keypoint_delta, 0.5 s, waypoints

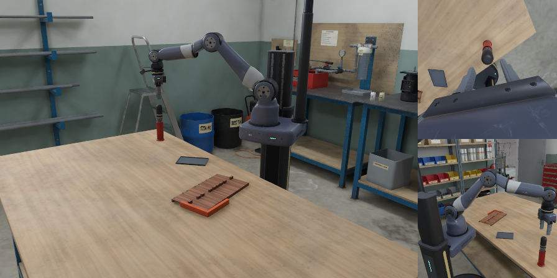R -284 399 2082, 1 100 0, -22 0 97, 58. Base. Camera 660, 0 30 95, 100 0 0

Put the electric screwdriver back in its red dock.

R500496500500499501500500501 B500500500
